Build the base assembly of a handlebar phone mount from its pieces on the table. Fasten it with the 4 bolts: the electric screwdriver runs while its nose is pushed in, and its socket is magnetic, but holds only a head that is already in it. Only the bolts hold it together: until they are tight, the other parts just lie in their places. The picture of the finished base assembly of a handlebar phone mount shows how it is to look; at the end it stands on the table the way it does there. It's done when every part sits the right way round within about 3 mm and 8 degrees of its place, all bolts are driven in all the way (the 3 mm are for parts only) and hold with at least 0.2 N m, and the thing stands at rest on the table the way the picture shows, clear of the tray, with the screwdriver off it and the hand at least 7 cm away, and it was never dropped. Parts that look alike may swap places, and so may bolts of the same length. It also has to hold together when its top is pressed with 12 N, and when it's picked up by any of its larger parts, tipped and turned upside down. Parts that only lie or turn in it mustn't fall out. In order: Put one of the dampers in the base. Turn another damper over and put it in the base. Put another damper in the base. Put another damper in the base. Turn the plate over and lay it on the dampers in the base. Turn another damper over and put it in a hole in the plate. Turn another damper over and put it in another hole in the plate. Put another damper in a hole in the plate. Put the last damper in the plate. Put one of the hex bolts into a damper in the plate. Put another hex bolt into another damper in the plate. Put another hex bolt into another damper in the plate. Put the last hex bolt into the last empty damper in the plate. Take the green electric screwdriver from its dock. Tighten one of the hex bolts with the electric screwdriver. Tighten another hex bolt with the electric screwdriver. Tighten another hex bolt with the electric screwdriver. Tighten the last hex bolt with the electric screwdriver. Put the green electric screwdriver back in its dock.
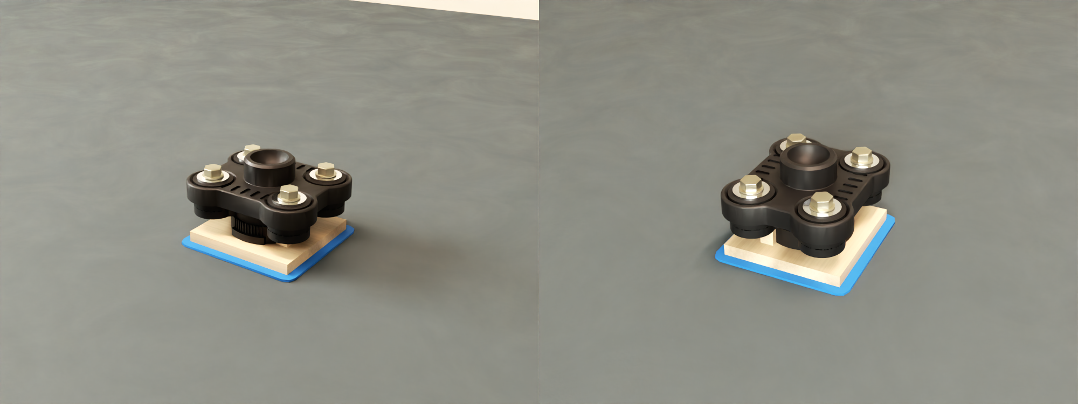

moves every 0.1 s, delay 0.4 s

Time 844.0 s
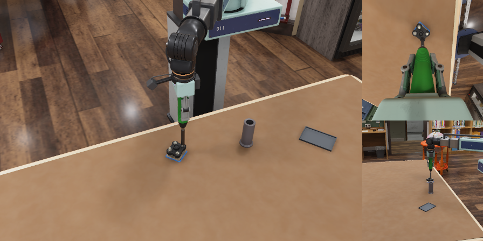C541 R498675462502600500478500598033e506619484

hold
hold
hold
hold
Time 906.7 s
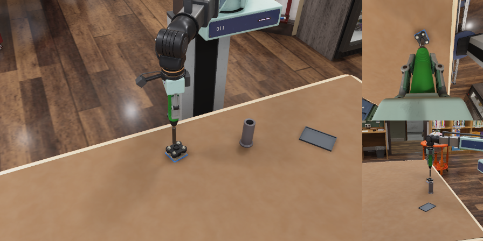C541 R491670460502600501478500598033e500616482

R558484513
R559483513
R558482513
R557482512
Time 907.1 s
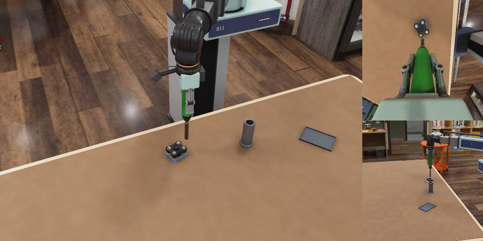C541 R504667462501600501478499598033e510613485

R557481512
R557482512
R556483512
R551489511
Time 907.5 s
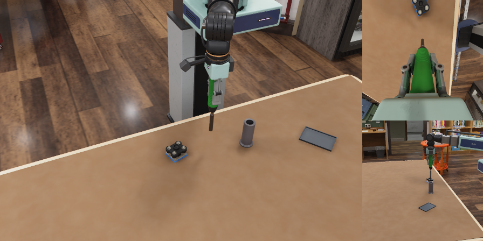C541 R524661467501600501478500598033e528608490

R538505508
R523521504501500499500
R510535501
R503542500
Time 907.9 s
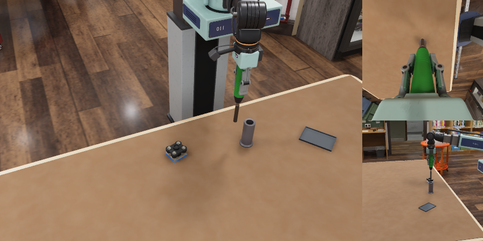C541 R544655471501600500479500598033e544603494

R500544500
R499540501
R499530501
R500519501
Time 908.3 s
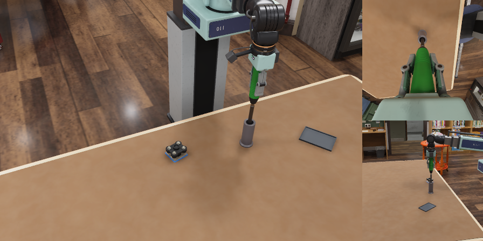C541 R554661473501600501478499598033e552608495

R500509500
hold
hold
hold
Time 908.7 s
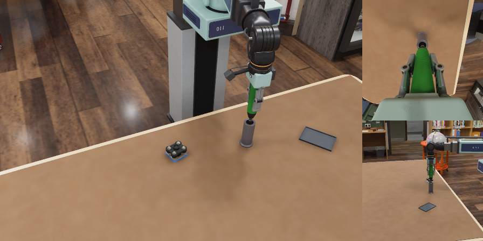C541 R554675473501600501478499598033e552620496

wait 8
R499502500
R499504500
R500506500
R500507500
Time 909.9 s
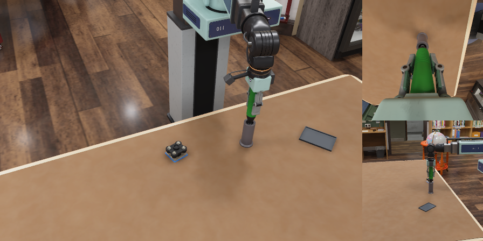C541 R554678473501600501478499598033e552622496

R501507500
R500506500
hold
R500501500
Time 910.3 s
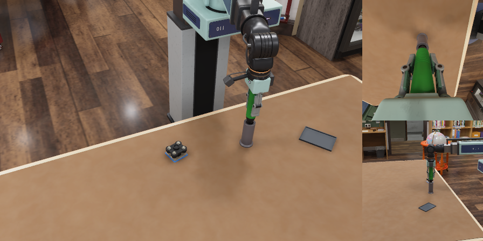C541 R554680473501600501478499598033e552623496

hold
hold
hold
hold
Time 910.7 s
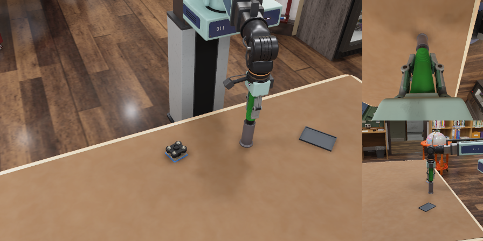C541 R554682473501600501478499598033e552625495

hold
hold
hold
R500500500500500500517
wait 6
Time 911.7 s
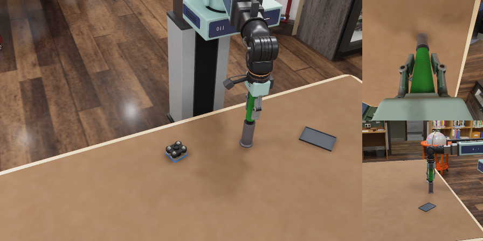C541 R554682473501600501478499598052e552625495

R500496500
R500491501
R499480501
R499470500
R499460500
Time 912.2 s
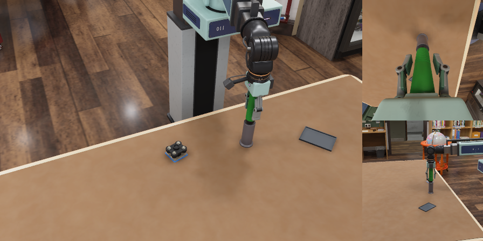C541 R554682473501600501478499598050e552625495

R499454499
R499453500
R500456501
R501465501
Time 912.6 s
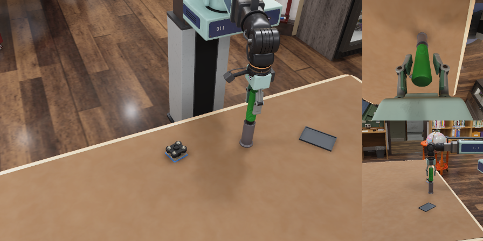C541 R554674473501600501478499598050e552620496

R501475501
R501486500
hold
hold
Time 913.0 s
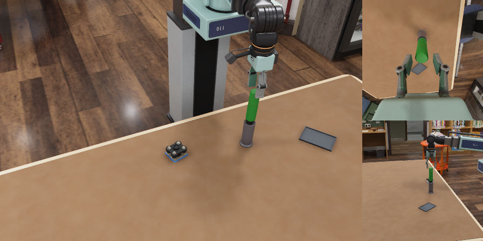C541 R554658473501600501478499598050e552607496

hold
hold
hold
hold
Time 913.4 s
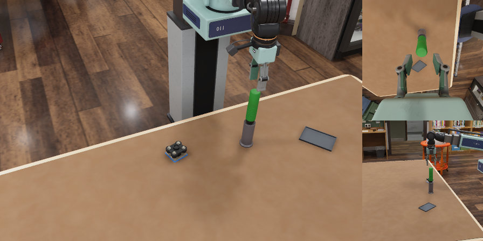C541 R554653473501600501479499598050e552602496

hold
hold
hold
hold
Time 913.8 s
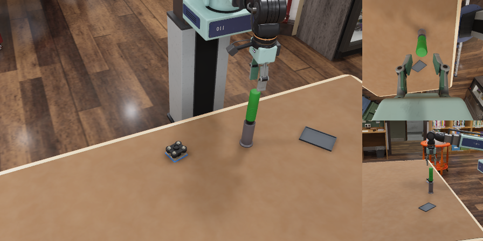C541 R554653473501600501479499598050e552602496

hold
hold
hold
hold
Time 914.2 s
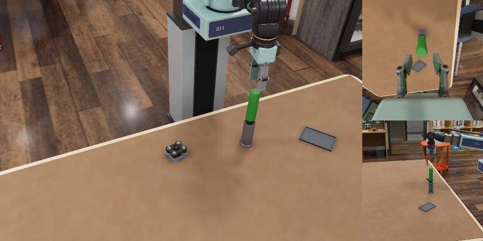C541 R554653473501600501478499598050e552602496

done
